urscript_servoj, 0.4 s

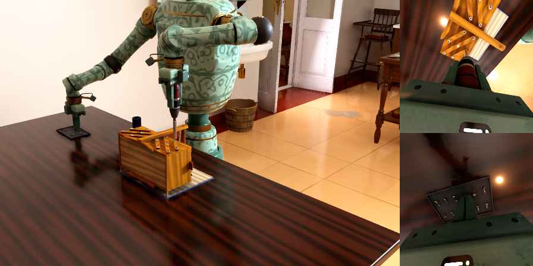R joints 31 36 -35 83 77 -106 62, 464 -316 24, 0 1 -100, 9 100 1, 2. L joints 114 63 -110 100 -115 103 -72, 466 366 304, 0 1 -100, -97 -26 0, 35. Torso joints 370. Base. Camera 1431 1478 757, -65 -67 -36, -72 70 1
servoj([0.5487, 0.6253, -0.6090, 1.4423, 1.3486, -1.8518, 1.0779]) # right
rq_move(251) # right
servoj([1.9923, 1.0996, -1.9233, 1.7498, -1.9996, 1.7954, -1.2522]) # left
rq_move(173) # left
set_torso([0.370])
set_base([0.000, 0.000, 0.0000])

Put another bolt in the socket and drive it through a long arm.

servoj([0.5503, 0.6027, -0.5717, 1.4777, 1.4846, -1.8823, 1.2464]) # right
rq_move(255) # right
servoj([1.9917, 1.1046, -1.9227, 1.7545, -2.0018, 1.7928, -1.2504]) # left
rq_move(196) # left
set_base([0.000, 0.000, 0.0001])
